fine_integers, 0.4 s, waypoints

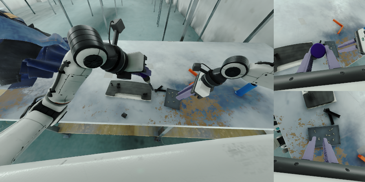R 403 -284 86, 21 26 -94, 78 -62 0, 24. L 441 -71 247, 44 -54 -71, -43 -83 36, 37. Base. Head -6 54. Camera 143 -7 528, 58 -6 -81, -10 -99 0
40329,-28437,8600,-26619,-12864,-4595,2407,44145,-7105,24660,24838,-4273,7797,3678,0,0,0,-1048,9418

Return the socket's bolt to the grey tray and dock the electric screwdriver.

39247,-29962,8609,-26893,-12410,-4644,2407,43838,-8732,24813,24682,-4745,7692,0,-1,-1,-681,-1051,9417
